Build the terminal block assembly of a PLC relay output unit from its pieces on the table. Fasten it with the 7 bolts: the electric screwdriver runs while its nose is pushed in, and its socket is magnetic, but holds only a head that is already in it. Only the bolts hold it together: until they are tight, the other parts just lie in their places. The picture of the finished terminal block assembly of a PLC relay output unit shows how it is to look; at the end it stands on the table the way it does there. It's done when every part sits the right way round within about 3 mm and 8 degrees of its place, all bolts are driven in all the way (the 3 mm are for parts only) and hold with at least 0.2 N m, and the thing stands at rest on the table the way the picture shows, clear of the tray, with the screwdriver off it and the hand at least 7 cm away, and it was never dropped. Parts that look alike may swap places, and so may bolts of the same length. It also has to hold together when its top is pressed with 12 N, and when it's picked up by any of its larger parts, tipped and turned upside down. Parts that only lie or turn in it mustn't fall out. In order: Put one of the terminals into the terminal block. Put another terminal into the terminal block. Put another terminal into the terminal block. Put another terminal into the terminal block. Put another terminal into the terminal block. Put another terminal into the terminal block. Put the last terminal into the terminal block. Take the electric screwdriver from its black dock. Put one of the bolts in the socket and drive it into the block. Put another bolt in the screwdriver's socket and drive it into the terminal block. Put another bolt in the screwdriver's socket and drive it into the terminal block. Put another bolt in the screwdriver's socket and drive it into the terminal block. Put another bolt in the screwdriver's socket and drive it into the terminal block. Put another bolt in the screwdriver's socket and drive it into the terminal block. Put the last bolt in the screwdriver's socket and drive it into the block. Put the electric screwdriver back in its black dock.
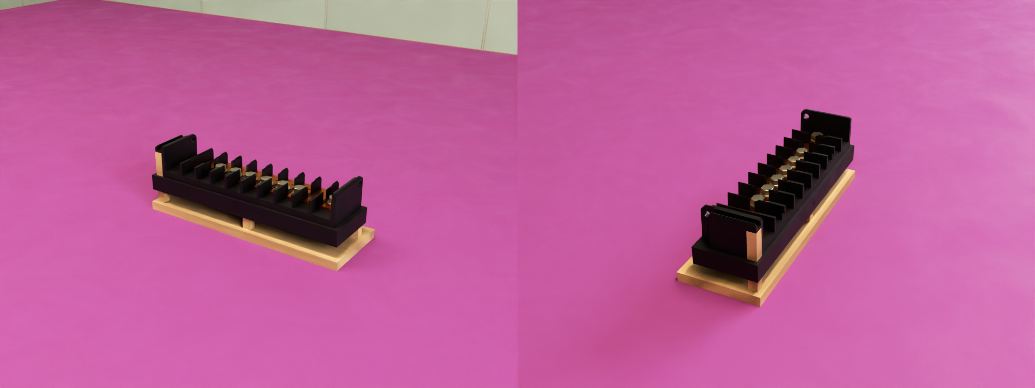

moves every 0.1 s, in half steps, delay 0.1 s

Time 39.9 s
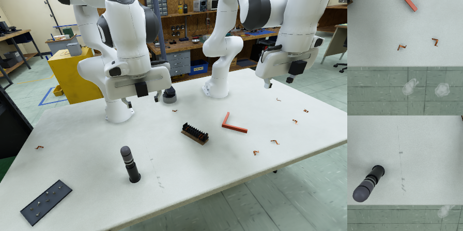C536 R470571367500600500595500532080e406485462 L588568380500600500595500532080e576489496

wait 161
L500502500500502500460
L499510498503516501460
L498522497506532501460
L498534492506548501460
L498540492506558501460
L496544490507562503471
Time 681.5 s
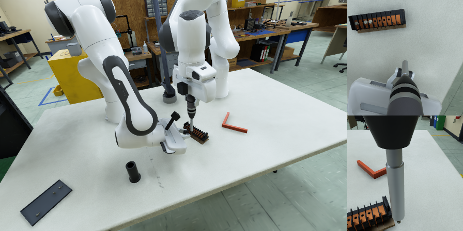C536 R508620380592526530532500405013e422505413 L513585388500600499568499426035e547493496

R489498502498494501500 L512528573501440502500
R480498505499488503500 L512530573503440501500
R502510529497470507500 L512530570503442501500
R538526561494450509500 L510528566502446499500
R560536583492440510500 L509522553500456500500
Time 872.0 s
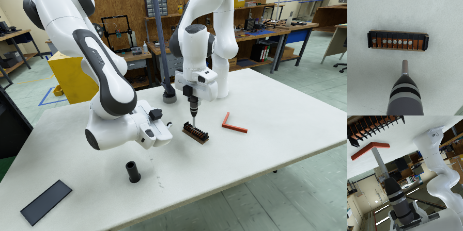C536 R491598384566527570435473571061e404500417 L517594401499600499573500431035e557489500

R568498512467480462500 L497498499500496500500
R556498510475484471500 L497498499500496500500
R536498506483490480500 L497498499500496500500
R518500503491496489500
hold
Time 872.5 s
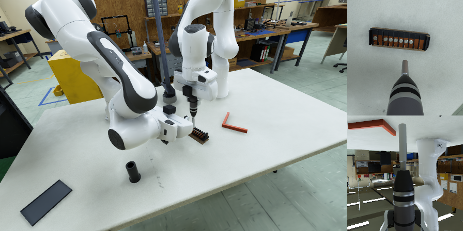C536 R502597385563526573424500566061e407504412 L516594401499600499575500433035e557490500

hold
hold
hold
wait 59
R509502511
R524508527
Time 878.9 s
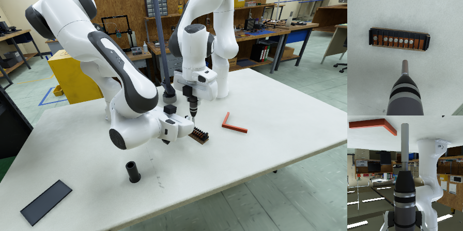C536 R502598386564526572425500566061e407503412 L516594401499600499575500433035e557490500

R535514542
R539516544
R538514542
R535514542
R528512534
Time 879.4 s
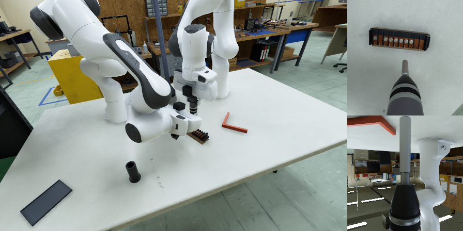C536 R512601397564526573425500566061e411504412 L516594401499600499575500433035e557490500

R523508526
R516506518
R512506516
R509504511
R506502506
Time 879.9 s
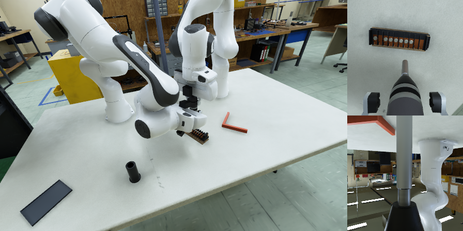C536 R517603402564526573425500566061e413505411 L516594401499600499575500433035e557490500

hold
hold
R500500500500500500460
R500500500500500500460
R500500500500500500460
R500500500500500500460
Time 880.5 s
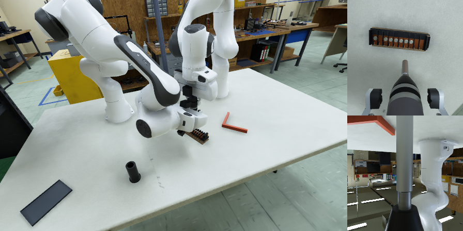C536 R517603403564526573425500566042e413505411 L516594401499600499575500433035e557490500

R500500500500500500465
L502500499
hold
hold
R500498500
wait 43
L500500500499500498521
hold
